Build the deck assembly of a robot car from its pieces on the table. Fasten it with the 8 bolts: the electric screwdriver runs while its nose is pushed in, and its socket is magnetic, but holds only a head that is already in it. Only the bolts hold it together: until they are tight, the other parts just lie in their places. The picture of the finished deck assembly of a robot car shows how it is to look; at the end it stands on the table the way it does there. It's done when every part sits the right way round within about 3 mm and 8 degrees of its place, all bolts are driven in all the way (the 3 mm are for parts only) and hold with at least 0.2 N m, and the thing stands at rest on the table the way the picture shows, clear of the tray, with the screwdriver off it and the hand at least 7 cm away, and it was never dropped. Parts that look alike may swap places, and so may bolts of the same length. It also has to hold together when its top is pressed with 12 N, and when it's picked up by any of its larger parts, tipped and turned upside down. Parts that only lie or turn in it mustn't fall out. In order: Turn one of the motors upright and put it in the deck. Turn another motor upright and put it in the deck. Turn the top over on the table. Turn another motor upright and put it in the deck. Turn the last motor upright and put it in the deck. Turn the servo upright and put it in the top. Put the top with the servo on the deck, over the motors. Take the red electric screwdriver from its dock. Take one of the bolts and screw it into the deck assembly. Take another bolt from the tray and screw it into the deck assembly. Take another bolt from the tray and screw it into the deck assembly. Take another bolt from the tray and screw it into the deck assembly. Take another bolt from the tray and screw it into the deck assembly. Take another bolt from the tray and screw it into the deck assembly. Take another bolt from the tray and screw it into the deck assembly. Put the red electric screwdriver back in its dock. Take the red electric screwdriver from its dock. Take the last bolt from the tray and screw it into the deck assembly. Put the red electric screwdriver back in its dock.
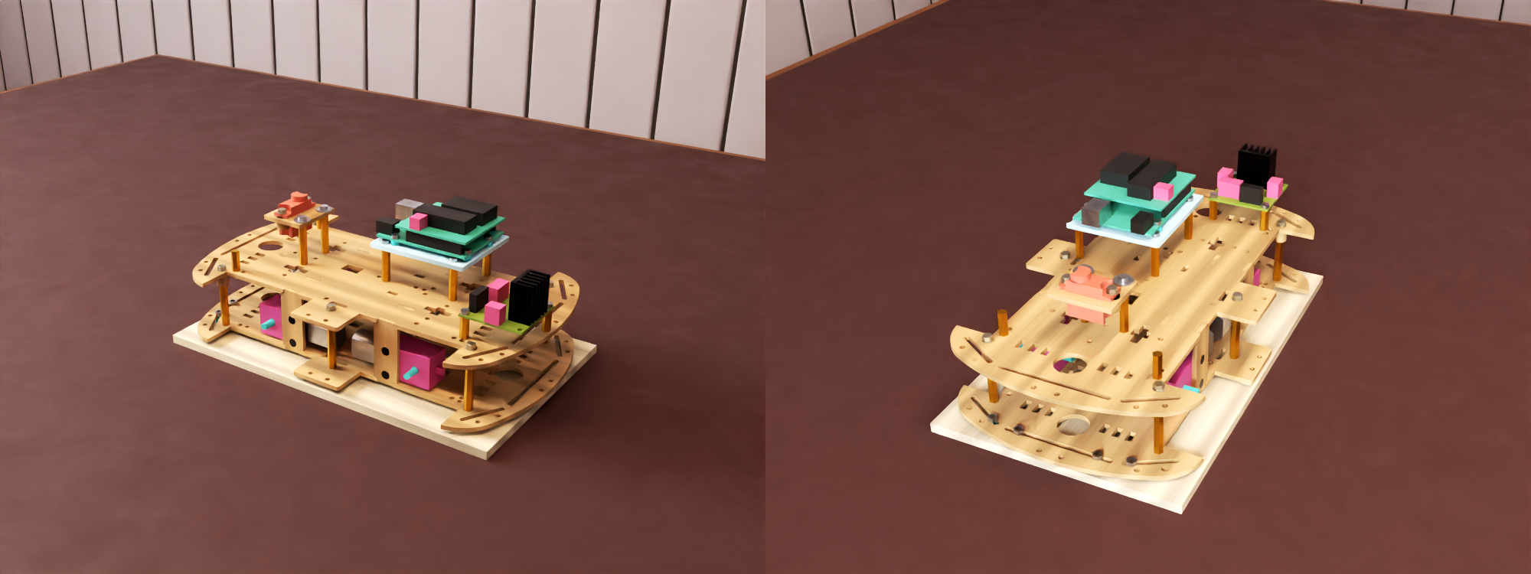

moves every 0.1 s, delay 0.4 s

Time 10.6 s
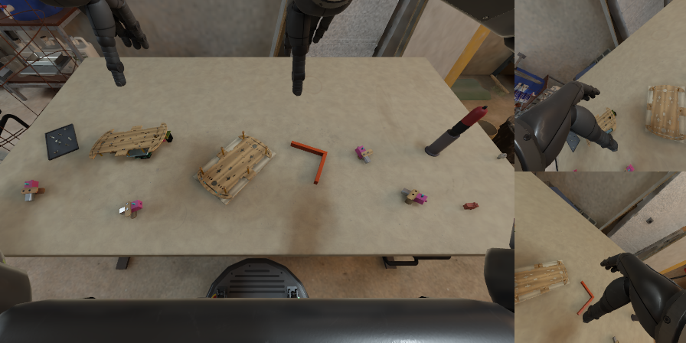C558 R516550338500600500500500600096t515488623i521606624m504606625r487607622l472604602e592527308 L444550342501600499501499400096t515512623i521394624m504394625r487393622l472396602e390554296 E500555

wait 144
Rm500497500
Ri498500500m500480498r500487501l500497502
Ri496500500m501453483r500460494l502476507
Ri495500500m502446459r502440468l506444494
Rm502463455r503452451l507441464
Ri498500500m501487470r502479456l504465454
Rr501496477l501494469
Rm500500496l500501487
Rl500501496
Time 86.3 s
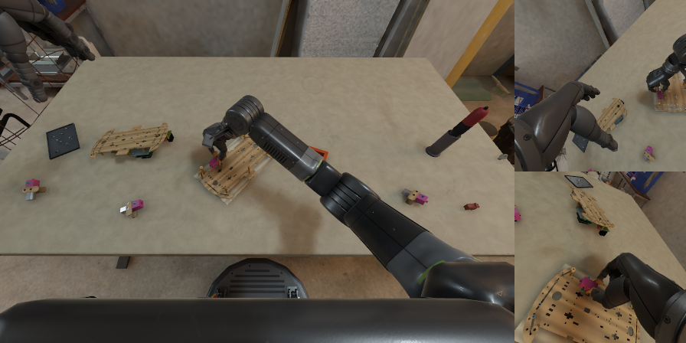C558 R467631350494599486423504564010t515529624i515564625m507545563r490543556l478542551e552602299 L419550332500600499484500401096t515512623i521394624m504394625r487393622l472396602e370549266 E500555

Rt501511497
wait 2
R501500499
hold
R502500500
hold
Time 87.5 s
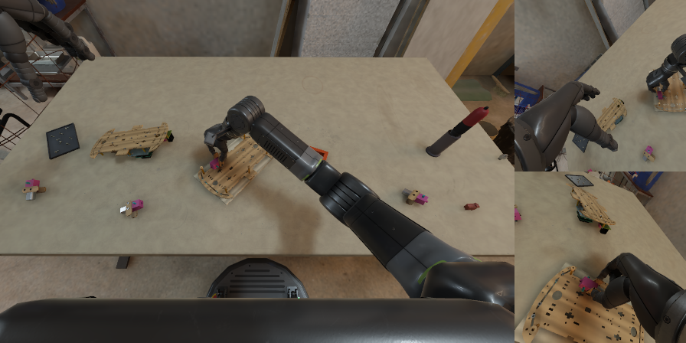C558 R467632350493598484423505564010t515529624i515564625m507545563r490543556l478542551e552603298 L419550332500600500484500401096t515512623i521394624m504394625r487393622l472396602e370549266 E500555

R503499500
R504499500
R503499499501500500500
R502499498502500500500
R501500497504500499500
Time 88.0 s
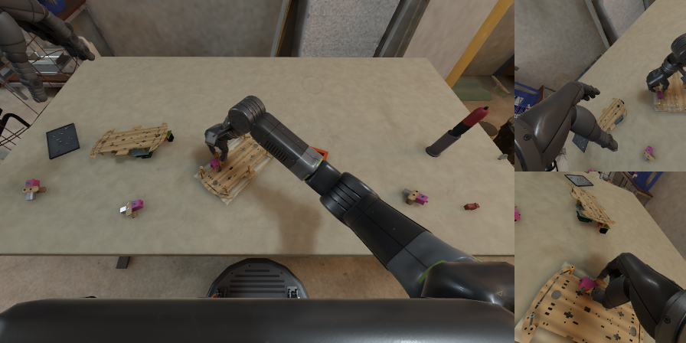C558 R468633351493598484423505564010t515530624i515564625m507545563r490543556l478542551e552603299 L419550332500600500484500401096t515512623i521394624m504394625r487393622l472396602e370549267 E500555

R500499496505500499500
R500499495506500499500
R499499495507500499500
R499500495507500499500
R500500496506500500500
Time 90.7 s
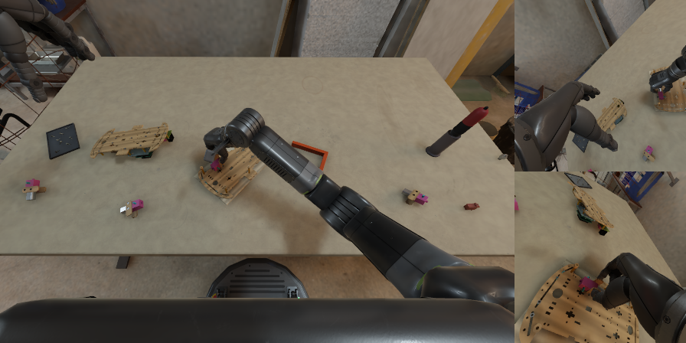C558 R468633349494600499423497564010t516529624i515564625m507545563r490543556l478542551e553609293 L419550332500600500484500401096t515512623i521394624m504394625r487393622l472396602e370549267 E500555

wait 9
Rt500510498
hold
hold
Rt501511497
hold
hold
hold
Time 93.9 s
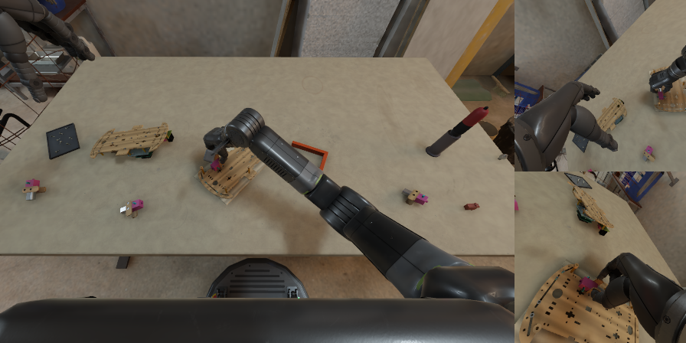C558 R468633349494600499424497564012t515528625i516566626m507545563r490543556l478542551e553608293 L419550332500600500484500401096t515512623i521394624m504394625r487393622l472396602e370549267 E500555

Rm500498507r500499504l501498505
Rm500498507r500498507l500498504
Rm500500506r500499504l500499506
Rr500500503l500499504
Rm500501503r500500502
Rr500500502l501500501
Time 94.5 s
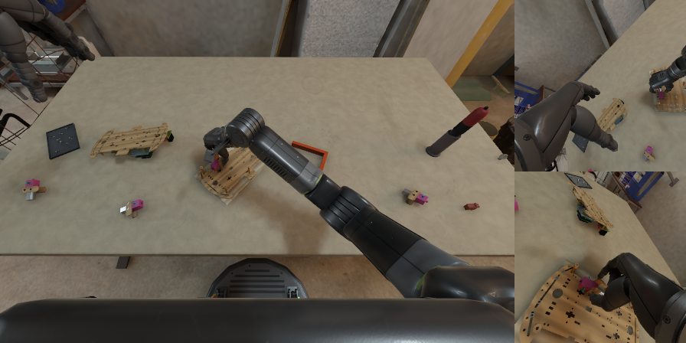C558 R468633349494600499423497564022t515521625i515572626m507543568r490542560l479540554e553608293 L419550332500600500484500401096t515512623i521394624m504394625r487393622l472396602e370549267 E500555

Rl501500501
Rr500499501l500500501
Rr500499501
Rr500499501
hold
R501498499
R501490499
R501480500
R500472500
R500470500
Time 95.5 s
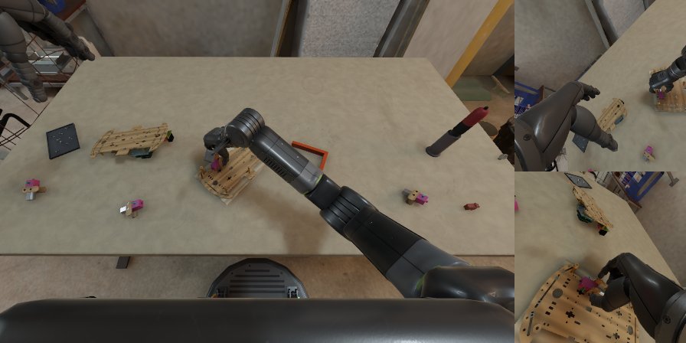C558 R468633349494600499424497564023t515520625i515573626m507544574r490540566l478539560e553608293 L419550332500600500484500401096t515512623i521394624m504394625r487393622l472396602e370549267 E500555

R500472499
R501479499
R501488499
hold
hold
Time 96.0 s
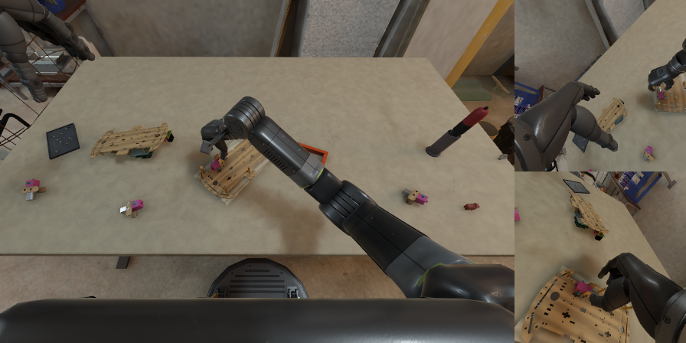C558 R467624349494600499424496564023t515520625i515573626m507544574r490540566l478539560e552605296 L419550332500600500484500401096t515512623i521394624m504394625r487393622l472396602e370549267 E500555

hold
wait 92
B500502500
B498507500
B496513500
B495520500
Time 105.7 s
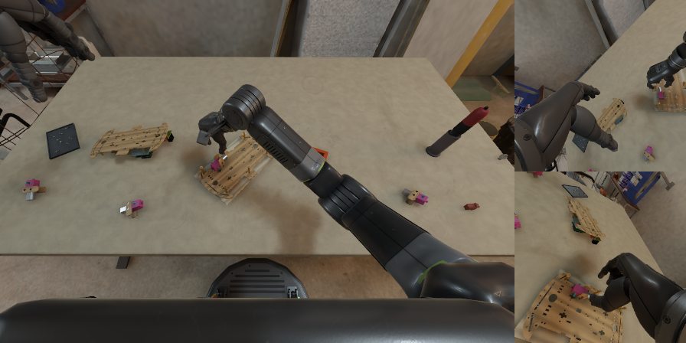C558 R468618349494600499424497564023t515520625i515573626m507544574r490540566l478539560e551603298 L419550332500600500484500401096t515512623i521394624m504394625r487393622l472396602e370549267 E500555

R498498498 B493527500
B492533500
B490538500
B489543500
B488547500
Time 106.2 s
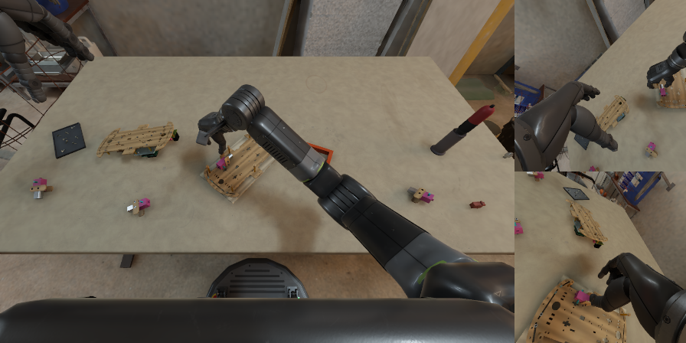C558 R467618349494600499424496564023t515520625i515573626m507544574r490540566l478539560e551603298 L418550332500600500484499401096t515512623i521394624m504394625r487393622l472396602e370549266 E500555

B487551500
B486555500
B485558500
B485560500
B484561500
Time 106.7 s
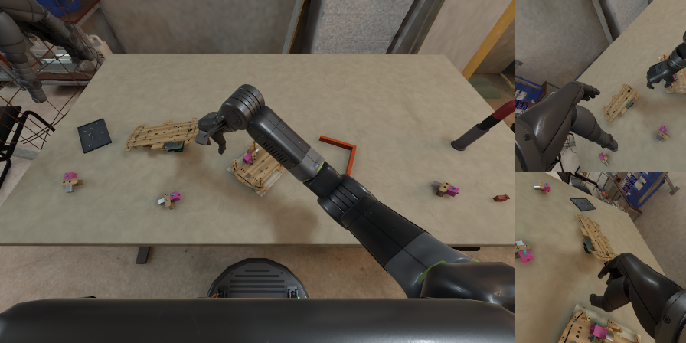C558 R467618349494600499423496564023t515520625i515573626m507544574r490540566l478539560e553603298 L418550332500600499484499401096t515512623i521394624m504394625r487393622l472396602e372549267 E500555

B484560500
B485560500
B485559500
B485557500
B486554500
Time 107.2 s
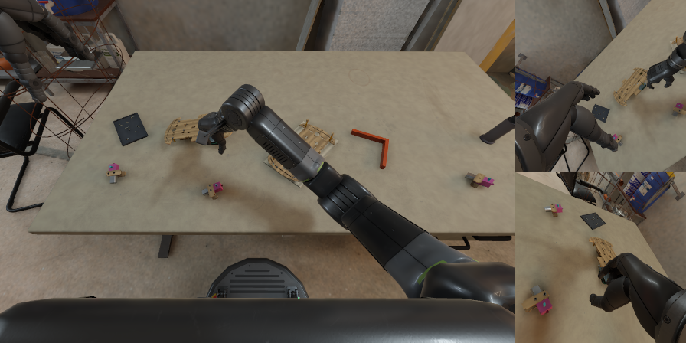C558 R467618349495600499423497564023t515520625i515573626m507544574r490540566l478539560e554603299 L418550332500600499484499401096t515512623i521394624m504394625r487393622l472396602e373549267 E500555

B487552500
B488547500
B489543500
B490538500
B491533500
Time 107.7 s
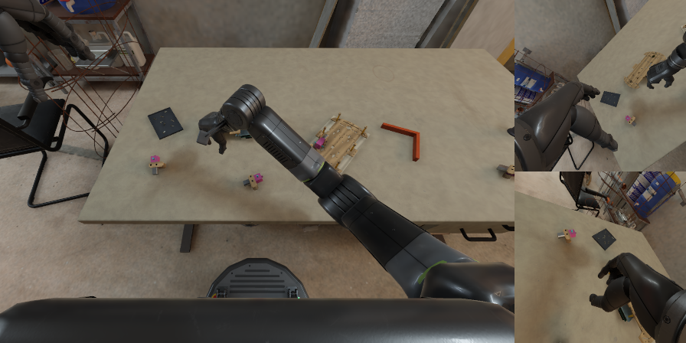C558 R468618349495600499424497564023t515520625i515573626m507544574r490540566l478539560e554603299 L419550332500600500484500401096t515512623i521394624m504394625r487393622l472396602e373549268 E500555

B493527500
B495520500
B497513500
B498506500
hold
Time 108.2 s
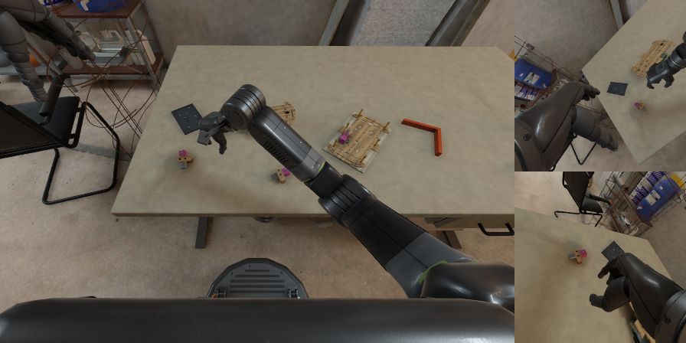C558 R468618349495600499424497564023t515520625i515573626m507544574r490540566l478539560e553603298 L419550332500600500484500401096t515512623i521394624m504394625r487393622l472396602e372549268 E500555

hold
hold
hold
hold
hold
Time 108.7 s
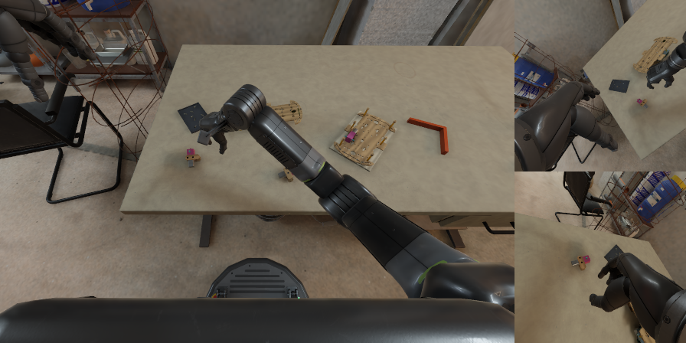C558 R468618349494600499424496564023t515520625i515573626m507544574r490540566l478539560e551604298 L419550332500600500483500401096t515512623i521394624m504394625r487393622l472396602e370549267 E500555

hold
hold
hold
hold
hold
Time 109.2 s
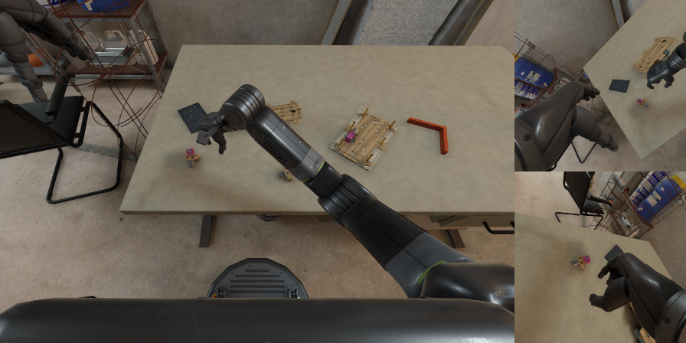C558 R467618349494600499424497564023t515520625i515573626m507544574r490540566l478539560e551603298 L419550332500600499484500401096t515512623i521394624m504394625r487393622l472396602e370549266 E500555

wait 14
R508500496503497499500t500498500i500503500
R518502492508491496500t500500499i499500500
R531505488514486493500t500495500i500505500
R541506485518482491500t500499500i500501500
R546508484520479490500t500495501i500505500
R547509483520478490500t500499500i500502500
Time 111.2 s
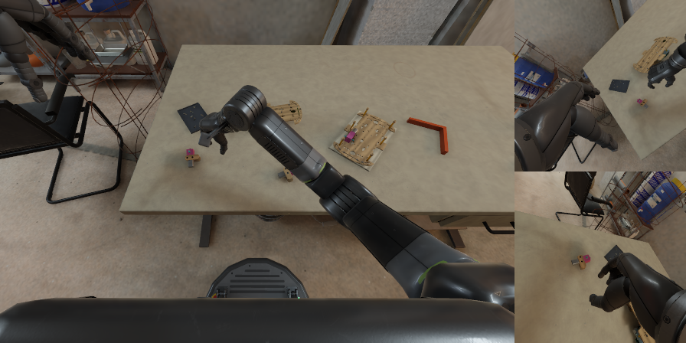C558 R469619348496600501422496562024t515520624i515574626m507544574r490540566l478539560e552604297 L419550332500600499484500401096t515512623i521394624m504394625r487393622l472396602e370549266 E500555

R547510483520478490500t500495500i500505500
R547511482520479490500t500497500i500503500
R547511482521479490500t500495500i500504500
R547510481520479490500t500496500i500502500
R548510482520479490500t500495500i500505500
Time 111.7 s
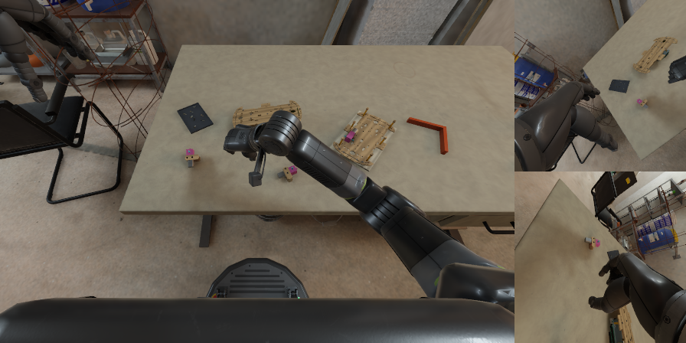C558 R490623342505594534405494530031t515516625i515579626m507544574r490540566l478539560e575607292 L419550332500600500484500401096t515512623i521394624m504394625r487393622l472396602e370549267 E500555

R548510483520479490500t500495500i500503500
R541508486517482491500t500495500i500505500
R531506489513486493500t500491500i500509500
R519504495508492496500
R508502498
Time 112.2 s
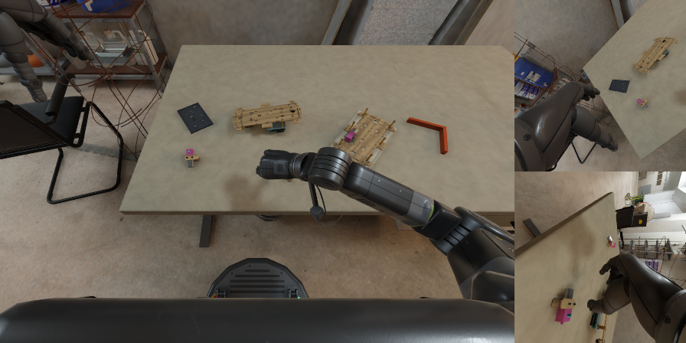C558 R514628334501574567400507493041t515509625i515585626m507544574r490540566l478539560e605601278 L418550332500600500484500401096t515512623i521394624m504394625r487393622l472396602e369549266 E500555

hold
hold
R501499500500500500500
hold
hold
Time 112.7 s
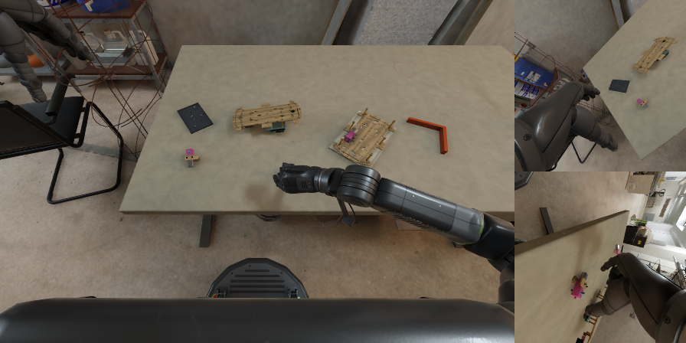C558 R525630331494562578404518478055t515499625i515594626m507544574r490540566l478539560e620591267 L418550332500600500484500401096t515512623i521394624m504394625r487393622l472396602e369549267 E500555

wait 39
R500501501
R501509504500499500500
R502518507
R502521509500499500500
R502521511
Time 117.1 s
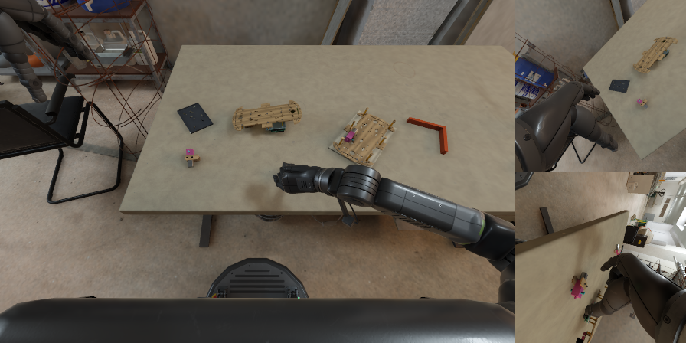C558 R525630331494562578404518479055t515499625i515594626m507544574r490540566l478539560e620591267 L418550332500600500484500401096t515512623i521394624m504394625r487393622l472396602e369549266 E500555

R501517512
R500513511
R500507507
hold
hold
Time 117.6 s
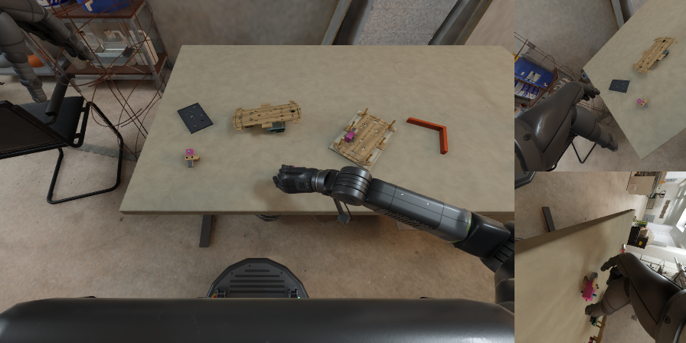C558 R526639336493562578404518477055t515499625i515594626m507544574r490540566l478539560e619593268 L418550332500600500484500401096t515512623i521394624m504394625r487393622l472396602e369549266 E500555

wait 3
Rt500503500i500497500
Rt500504500
Ri500497500
Rt500503500i500497500
Rt500503500i500497500
Rt500503500i500497500
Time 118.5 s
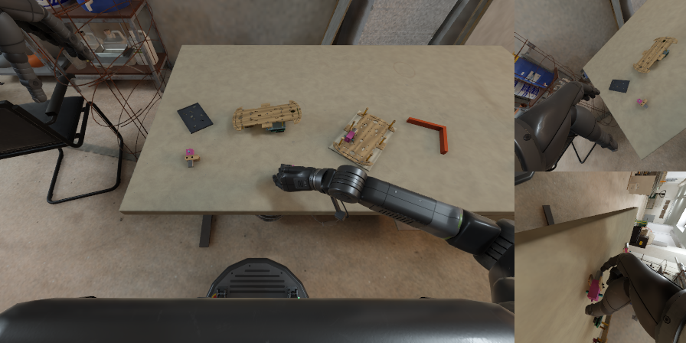C558 R526642338493562578404518477051t515502625i515592626m507544574r490540566l478539560e617594269 L418550332500600500484500401096t515512623i521394624m504394625r487393622l472396602e369549266 E500555

Rt500503500i500497500
Rt500503500i500496500
Rt500503500i500501500
Rt500503500
Rt500503500
Rt500503500
Rt500498500i500501500
Rt500504500i500495500m500500499
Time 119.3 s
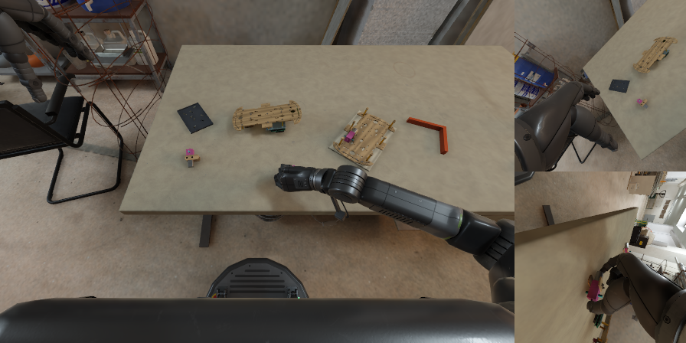C558 R526642338493562578404518477043t515508625i515587626m507544574r490540566l478539560e617594269 L418550332500600500484500401096t515512623i521394624m504394625r487393622l472396602e369549266 E500555

Rt500506500i500492500m500500497r500500498l501500498
Rt501508499i501492500r500500497
Rt501509499i501491500m500500497r500500497l501500497
Rt501511499i501489500m500500497r500500497
Rt500512499i500487499m500500497r500500497l500500498
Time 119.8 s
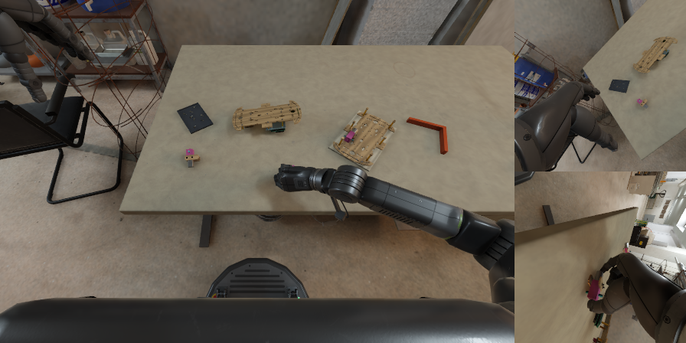C558 R526642338493562578404518477040t515510625i515587626m507544573r490540566l479539560e617594269 L418550332500600500484500401096t515512623i521394624m504394625r487393622l472396602e369549266 E500555

Rt500513499i500486499m500500497r500500497l500500498
Rt501515499i501485499m500500497l500500498
Rt501517498i501484499m500500497r500501498l500501498
Rt501518498i501483499m500500497r500501498l500501498
R500496500497501500500i501482498m500501498r500501498
R501490500492503501500m500501498l500501498
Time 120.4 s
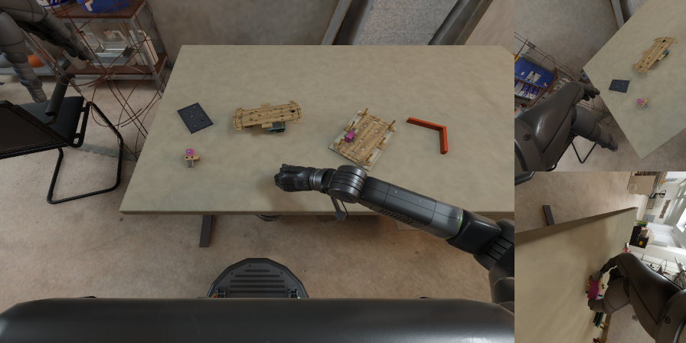C558 R526642338493562578404518477037t515512624i515585626m507544567r490540560l479539555e617594269 L418550332500600500484500401096t515512623i521394624m504394625r487393622l472396602e369549266 E500555

R500488502486505502500r499501498
R501491504480507502500l500501499
R500494504477508501500r500501499
R500494503477509501500r500502499
R500494504477509502500
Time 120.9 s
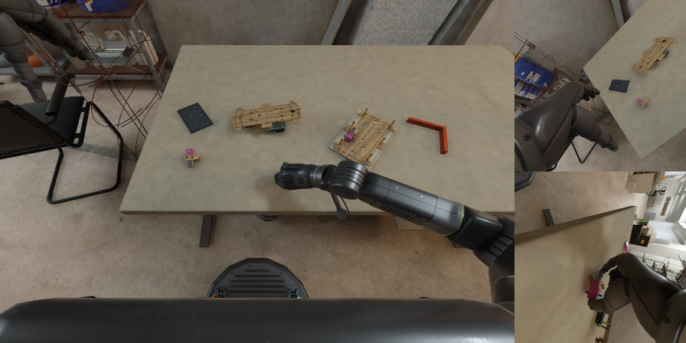C558 R526640338495567574404516479037t515512625i515584625m507545563r490541557l479541552e617593271 L418550332500600500484500401096t515512623i521394624m504394625r487393622l472396602e369549266 E500555

R500494504477509502500
R500494504476509502500
R500494503476509502500t500518497
R500495504477509502500
R500497505477509501500
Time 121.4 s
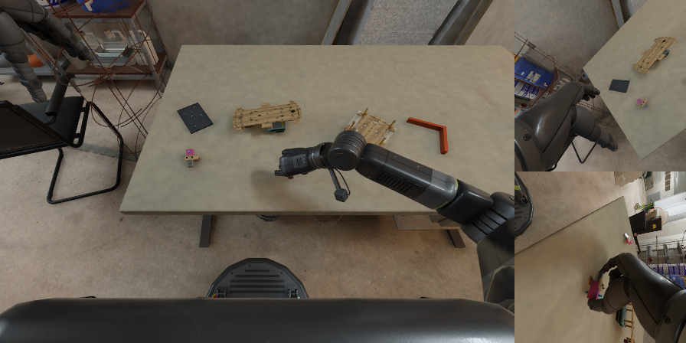C558 R526638339501591542401507489037t515512625i515584625m507545563r490543556l478541551e614589280 L418550332500600500484500401096t515512623i521394624m504394625r487393622l472396602e369549266 E500555

R500500504477509501500
R501501504477509502500
R502502504477509502500
R502502504477509501500
R501503503477509501500
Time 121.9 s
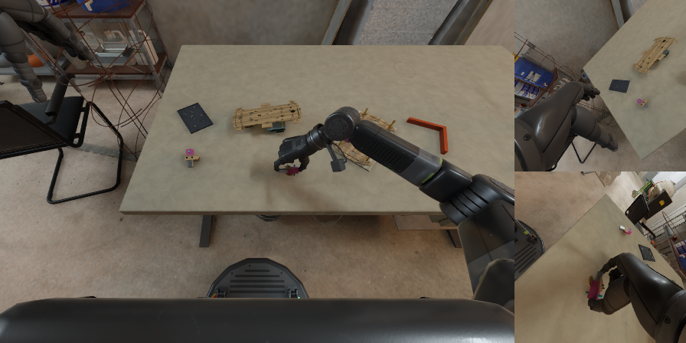C558 R525636339502600502400502503037t515512624i515584625m507545563r490543556l478541551e607588289 L418550332500600500484500401096t515512623i521394624m504394625r487393622l472396602e369549266 E500555

R501504503477509501500
R501504504477509502500
R502504504477509502500
R502505502482507501500
R501507500490504500500
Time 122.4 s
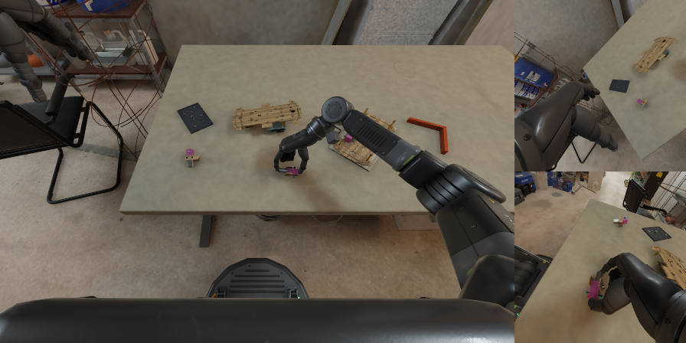C558 R526637340497592461402504518037t515512624i515584625m507545563r490543556l478541551e598589295 L418550332500600500484500401096t515512623i521394624m504394625r487393622l472396602e369549266 E500555

R501506499
R501503499
Rt501518498
hold
hold
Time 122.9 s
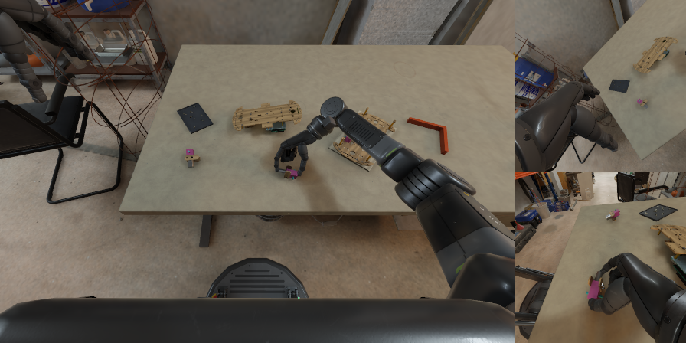C558 R525640340489576436404509527037t514512624i515584625m507545563r490543556l478541551e589591299 L418550332500600499484499401096t515512623i521394624m504394625r487393622l472396602e369549266 E500555

hold
hold
Rt500518498
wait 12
R501501499500500500500t499514498i501486499
Rt500505500i501495500
Rt500499500i500501500
Rt500499500i500501500
Rt500499500i500502500
Rt500498500i500502500
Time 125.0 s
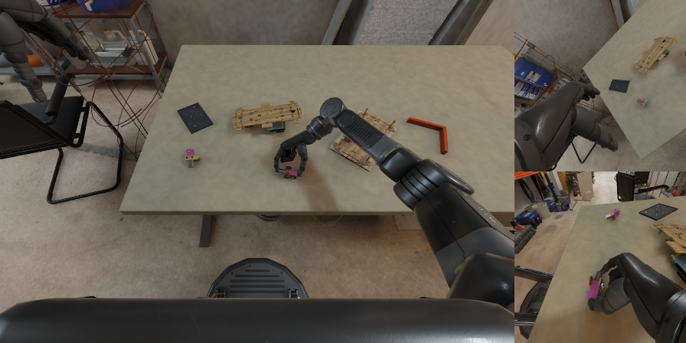C558 R525640341489576436404509527037t515512624i515584625m507545563r490543556l478541551e589591300 L418550332500600500484500401096t515512623i521394624m504394625r487393622l472396602e369549266 E500555

Rt500495500i500505500m500500501r500499501l500500501
Rt500488500i500510500m500499505r500498504
Ri500507500m500498507r500499503l501498505
Rt500494500m500499507r500499506l500499503
Rt500499500m500500506l501498504
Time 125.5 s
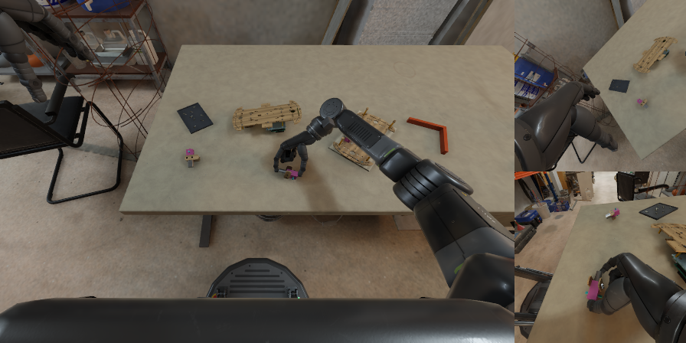C558 R525640341489576436404509527042t515509624i515587625m507545563r490543556l478541551e588591300 L418550332500600499484499401096t515512623i521394624m504394625r487393622l472396602e369549266 E500555

Rr500500503l501498503
Rr500500502l501499503
Rr500500502
hold
Rr500499501l500500501
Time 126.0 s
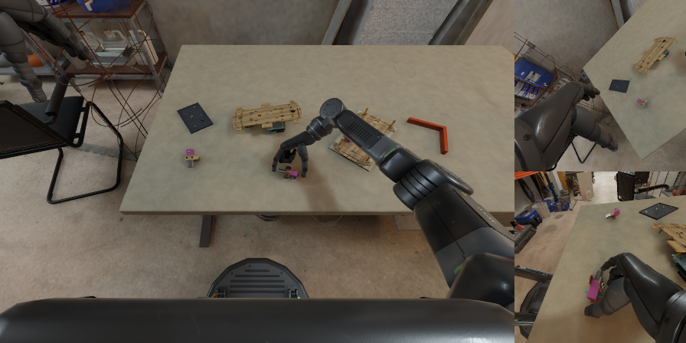C558 R525640341489576436404509527057t515498624i515595625m507543572r490541562l478540556e589591300 L418550332500600499484500401096t515512623i521394624m504394625r487393622l472396602e369549266 E500555

Rr500499501
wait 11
R501497500t500501500i500499500
R502487504i500499500
R503477509t500502500i500498500
R503475507501501500500t500505500i500495500
R502479502501504499500e512490500
R502486497504513494500t500504500i500495500
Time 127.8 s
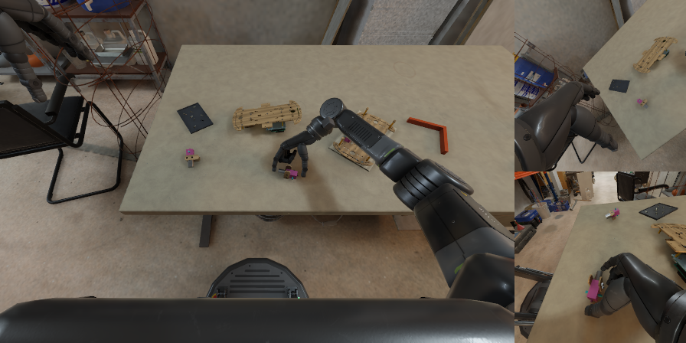C558 R526640341489576436404509527056t515498624i515594625m507543574r490540566l479539559e589591300 L418550332500600499484499401096t515512623i521394624m504394625r487393622l472396602e369549266 E500555

R502490496507523490500t500504500i500495500
R503492494509528489500t500504500
R503493493510528489500t500504500i500495500
R503494494510528488500t500504500
R502494494509529488500t500504500i500496500
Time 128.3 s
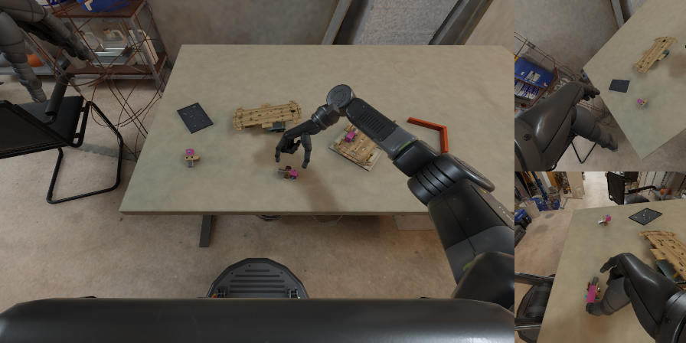C558 R526630343486580441409513539047t515504624i515588625m507543574r490540566l479539559e594587300 L418550332500600499484499401096t515512623i521394624m504394625r487393622l472396602e369549266 E500555

R501494493509529488500t500504500
R501493493509529488500t500504500i500496500
R501494494509529488500t500504500
R501494494510529488500t500504500i500496500
R500494494510529488500t500504500
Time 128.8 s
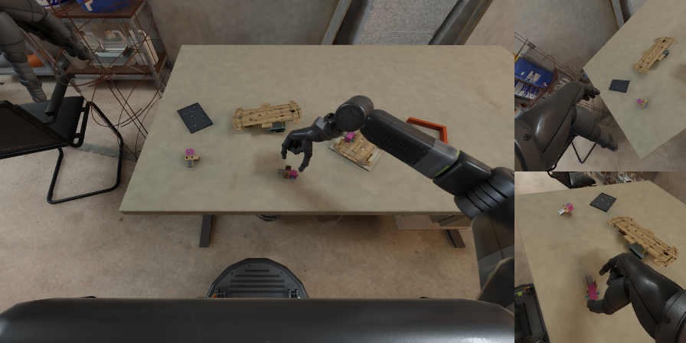C558 R527628342481591464443519580037t515510624i515581625m507543574r490540566l479539559e610583289 L418550332500600500484500401096t515512623i521394624m504394625r487393622l472396602e369549266 E500555

R500494494509529488500t500504500i500495500
R499495494509529488500t501516498i502483497m500500498r500501498l500501498
R499495495509527488500t502528493i503472492m500500497r500500497l501500497
R500496497506518492500t499498500i499504500m499500501r500500501l500500501
Rt499488502i498515503r500500502l500500502
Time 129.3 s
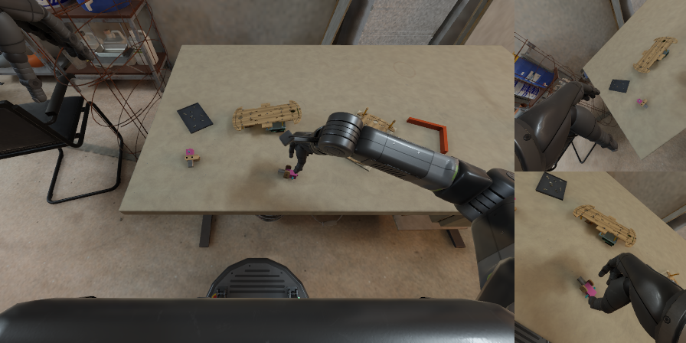C558 R527625340488599489492510599029t515516624i515576625m507543574r490540566l479539559e610583289 L418550332500600500484500401096t515512623i521394624m504394625r487393622l472396602e369549266 E500555

Rm500500502r500500502
Rm500500501
R501500499
R500500499
hold
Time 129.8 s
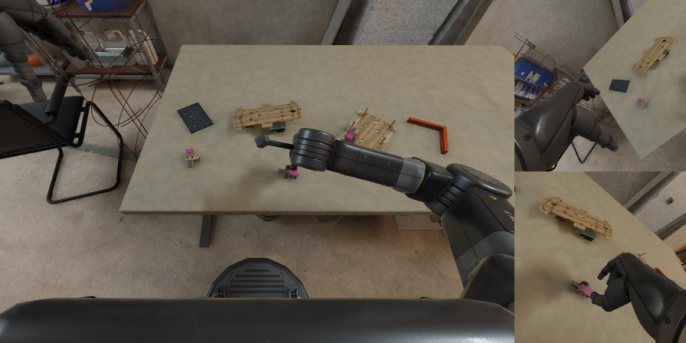C558 R528624340499600502524499597020t515522624i515572625m506543574r490540566l479539559e600588295 L418550332500600500484500401096t515512623i521394624m504394625r487393622l472396602e370549266 E500555

hold
hold
hold
hold
hold
hold
